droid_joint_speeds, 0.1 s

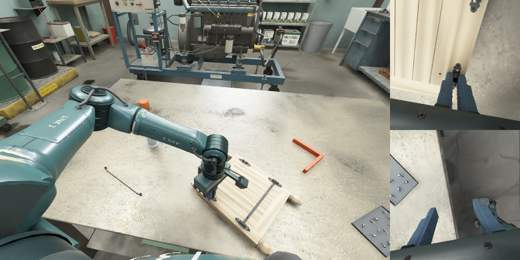R joints 60 77 -79 124 -113 82 121, 349 -350 107, 4 -13 -99, -95 -31 0, 60. L joints 77 34 -105 105 -107 71 -35, 401 117 46, 0 0 -100, -94 34 0, 9. Torso joints 406. Base. Head 25 41. Camera 106 36 582, 68 32 -66, 42 -91 0

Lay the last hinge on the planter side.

[0.00, 0.00, 0.00, 0.00, 0.00, 0.00, 0.00, 0.45, -0.01, 0.00, -0.01, -0.01, 0.00, -0.01, 0.00, 0.79, 0.000, 0.000, 0.000, 0.00, 0.00, 0.00]
